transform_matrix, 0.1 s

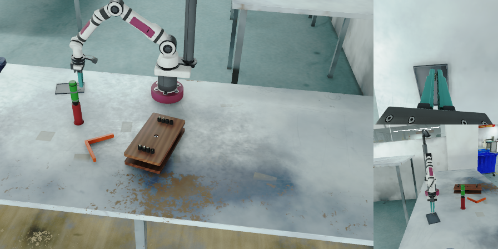R 29 -453 35, -6 -5 -100, 100 8 -6, 6. Camera 1758 244 1191, -79 -6 -62, -11 99 4
matrix: -0.079 0.995 -0.058 0.029 0.996 0.076 -0.048 -0.453 -0.043 -0.062 -0.997 0.035; gripper: 0.006

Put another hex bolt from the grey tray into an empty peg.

matrix: -0.235 0.954 -0.186 0.046 0.971 0.237 -0.008 -0.416 0.037 -0.182 -0.983 0.044; gripper: 0.000
